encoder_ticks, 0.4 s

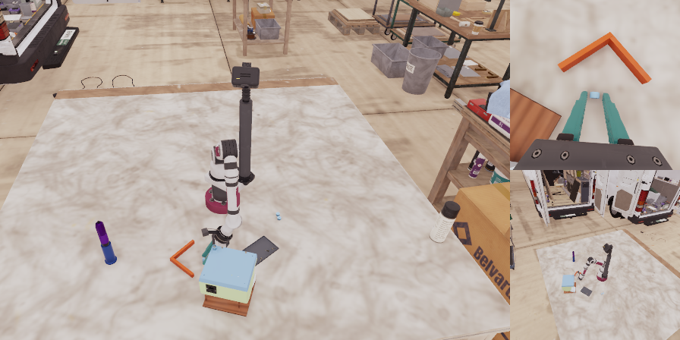R joints -47 44 118 -70 41 -44, 322 165 17, 34 -36 -87, -71 -70 1, 29. Camera 1042 869 1292, -65 -43 -63, -57 82 3
1516,2552,3385,1252,2513,1546,29

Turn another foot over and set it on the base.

1615,2499,3393,1493,2393,1287,29
